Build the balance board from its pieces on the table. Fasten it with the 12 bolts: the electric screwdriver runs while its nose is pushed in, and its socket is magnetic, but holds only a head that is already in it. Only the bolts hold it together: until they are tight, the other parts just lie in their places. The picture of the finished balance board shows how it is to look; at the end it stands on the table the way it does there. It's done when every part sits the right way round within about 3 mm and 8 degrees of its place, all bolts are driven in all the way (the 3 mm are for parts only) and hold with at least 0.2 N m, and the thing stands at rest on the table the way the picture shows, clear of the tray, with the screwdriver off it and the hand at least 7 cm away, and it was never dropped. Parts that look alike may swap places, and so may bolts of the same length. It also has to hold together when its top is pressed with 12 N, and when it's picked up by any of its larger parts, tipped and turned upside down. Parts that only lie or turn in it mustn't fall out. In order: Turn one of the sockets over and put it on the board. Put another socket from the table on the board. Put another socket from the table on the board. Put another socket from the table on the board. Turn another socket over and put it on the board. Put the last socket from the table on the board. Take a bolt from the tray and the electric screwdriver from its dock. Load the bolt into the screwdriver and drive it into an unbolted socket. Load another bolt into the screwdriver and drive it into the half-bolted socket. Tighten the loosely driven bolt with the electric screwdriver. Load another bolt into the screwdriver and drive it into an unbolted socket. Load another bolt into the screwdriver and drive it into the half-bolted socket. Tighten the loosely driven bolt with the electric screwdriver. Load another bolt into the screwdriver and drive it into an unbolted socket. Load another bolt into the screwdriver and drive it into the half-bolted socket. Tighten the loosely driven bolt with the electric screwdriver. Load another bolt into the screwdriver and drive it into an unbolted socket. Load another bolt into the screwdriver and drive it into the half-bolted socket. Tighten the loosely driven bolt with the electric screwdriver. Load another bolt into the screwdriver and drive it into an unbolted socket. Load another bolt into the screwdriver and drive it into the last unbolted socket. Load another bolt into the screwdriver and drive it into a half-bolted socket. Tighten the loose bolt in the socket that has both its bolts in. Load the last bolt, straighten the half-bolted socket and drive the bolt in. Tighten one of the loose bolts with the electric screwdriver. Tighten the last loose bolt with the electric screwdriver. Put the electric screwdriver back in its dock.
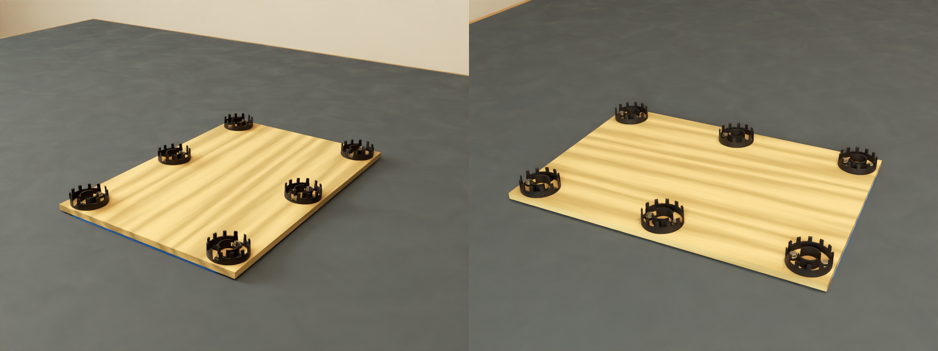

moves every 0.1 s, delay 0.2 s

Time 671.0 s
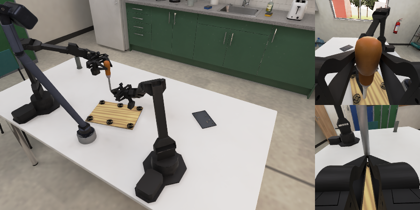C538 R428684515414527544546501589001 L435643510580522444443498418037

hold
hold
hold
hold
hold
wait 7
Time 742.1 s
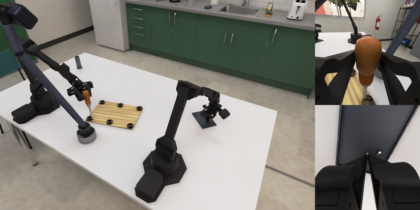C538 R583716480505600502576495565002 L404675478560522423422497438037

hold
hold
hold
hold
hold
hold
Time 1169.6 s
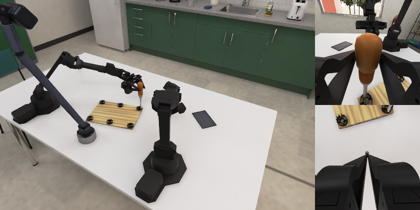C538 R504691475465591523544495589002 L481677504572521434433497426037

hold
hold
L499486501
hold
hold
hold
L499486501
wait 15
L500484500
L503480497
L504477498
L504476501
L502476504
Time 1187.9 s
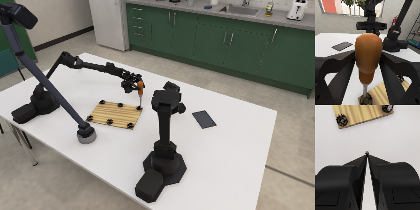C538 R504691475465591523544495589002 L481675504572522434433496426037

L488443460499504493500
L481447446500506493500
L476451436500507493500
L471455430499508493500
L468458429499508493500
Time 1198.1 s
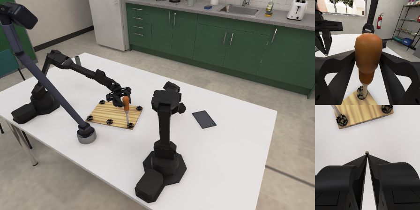C538 R504691475465591523544495589002 L463677464559523422421497439037

L504484499499500496500
L504484499
hold
hold
hold
hold
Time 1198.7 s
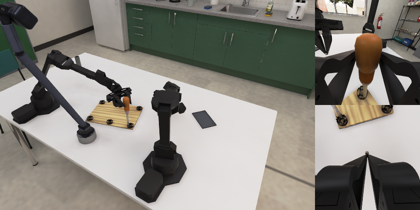C538 R504691475465591523544495589002 L463677464559523422421496439037

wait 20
L504477499
L504474499
L504474497
L504474495
L503475494
hold
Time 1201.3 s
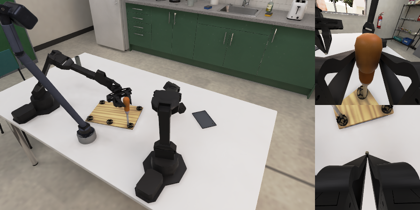C538 R504691475465591523544495589002 L463677464559524423421497439037

L500478495
L498479497
L498481498
L498482498
L498481498
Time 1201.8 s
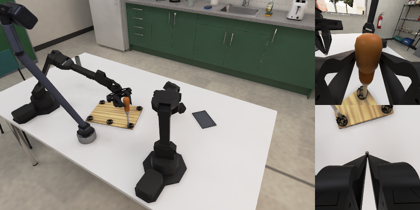C538 R504691475465591523544495589002 L463677463559523423421497439037

hold
L499481497
hold
hold
hold
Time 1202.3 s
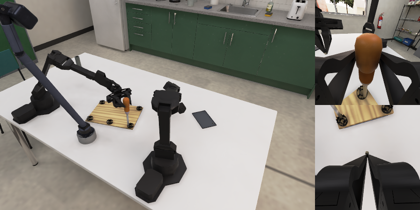C538 R504691475465591523544495589002 L463678463559523423421497439037

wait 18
L499482497
R496496506502499501500 L499489498499500498500
R491497511502497502500 L499496498499500499500
R483499517501494503500 L498502498500501500500
R474500524500491505500 L497506497501501501500
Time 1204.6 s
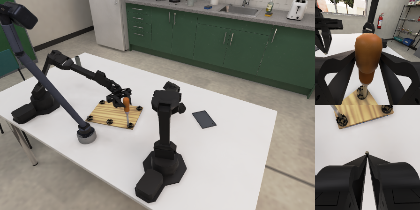C538 R504691475465591523545495589002 L463678463559523423421497439037

R463505529499488507500 L497510497
R453510532498486508500 L497511497
R448515532498486508500 L497511497
R446518530498487508500 L497510497
R448522525499489507500 L497510497502501501500
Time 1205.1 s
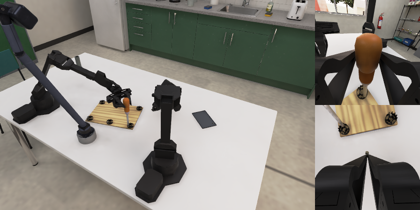C538 R495694482457589516535501594002 L463679463559523423421497439037

R452525520500491506500 L496510496
R458527512500494504500 L497510496
R464528506500496503500 L497508496
R473523502500498502500 L498495495501501499500
R480518502 L500482495500501497500
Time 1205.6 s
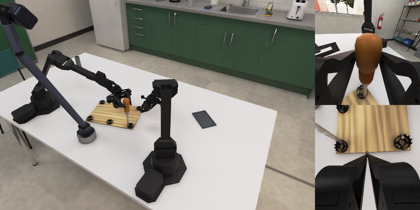C538 R476705490448585504521508598002 L463679464559523423421496439037

R488512502 L501474494499501496500
R493508501 L502470494499501495500
R496505500 L501471494
R498503500501499500500
R498502499
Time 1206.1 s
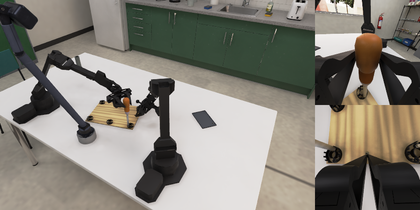C538 R469714490447585503519509598002 L463678463559523423421496439037

R499502499500499499500
R499503498
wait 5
L501471495
L501467495498500494500
L502461495498500493500
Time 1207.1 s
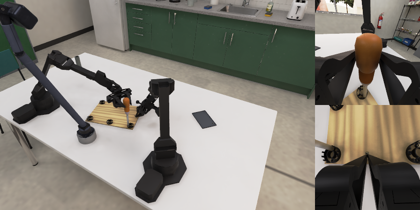C538 R469714490447585503519508598002 L463678463559523423421497439037

L502457495
L502453496
L501447496
L501442497497500492500
L501439498
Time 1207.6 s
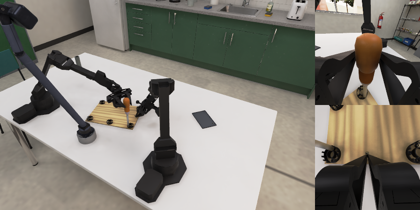C538 R469714490447585503519508598002 L463678463559524423421497439037

L501441498
hold
hold
hold
hold
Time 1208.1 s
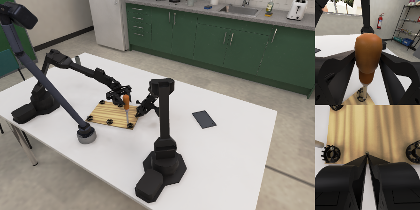C538 R469714490447585503519508598002 L463673463559523423421496439037

hold
hold
hold
hold
hold
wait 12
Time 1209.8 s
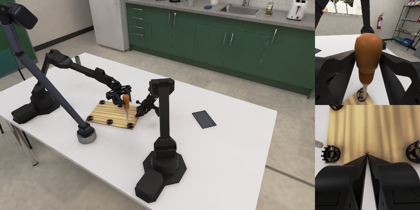C538 R469714490447585503519508598002 L463672463559523423421497439037

hold
hold
hold
hold
hold
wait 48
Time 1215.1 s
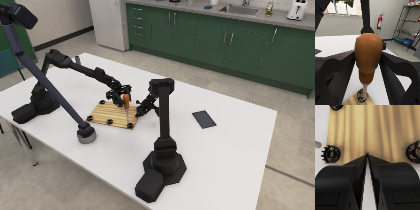C538 R469714490447585503519508598002 L463672463559523423421497439037

L500461499
L500457501497500493500
R499501499 L500451504
R501493502502500500500 L498442509496502492500
R502483506503501501500 L495432515495504490500
R502475508504501502500 L491423526494507489500
R499468509505502505500 L487418535494509489500
R491462512506501508500 L481415542494511490500
R480460513508501512500 L475415546495513490500
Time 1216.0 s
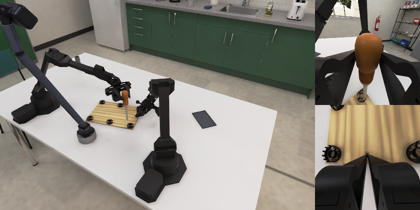C538 R470713490447585503519509598002 L462665465556521420419496442037

R468463516508500516500 L467419546497514490500
R459467519509502519500 L460424545499514491500
R452468520510503522500 L453429545501514493500
R451469521510505523500 L449433545503514494500
R453468523510506523500 L449441545504513496500
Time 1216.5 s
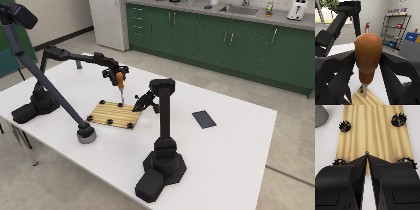C538 R461703494433574509520506598002 L452646483541515410409496458037

R456465526510508523500 L452450544505511496500
R459463528511510523500 L459464538505509497500
R462463529511512522500 L466477530504507497500
R466465529510513521500 L478491520503505498500
R468467529509513519500 L488501512501503499500
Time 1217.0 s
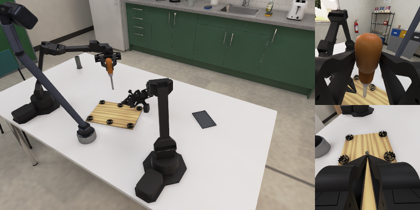C538 R445693501416549524527500596002 L437636501525520405404495473037

R471472528508512516500 L493503506
R472476527507510512500 L496502503
R474480523505507509500
R476483518504505506500
R481486514
